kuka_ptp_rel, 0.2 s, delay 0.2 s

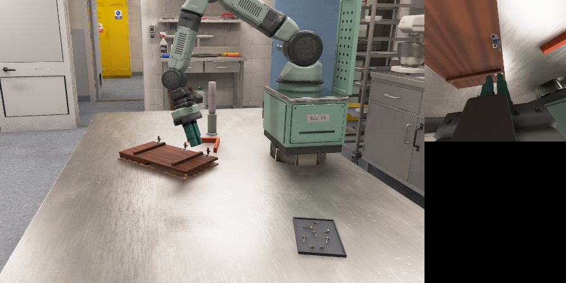R joints 10 52 7 113 18 35 26, 369 2 72, -28 29 -91, -73 -69 0, 12. Camera 513 1210 443, -16 -94 -29, -99 16 0

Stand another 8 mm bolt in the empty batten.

PTP_REL {A1 -8.86, A2 -2.43, A3 -3.30, A4 2.18, A5 -0.42, A6 -6.11, A7 6.03}
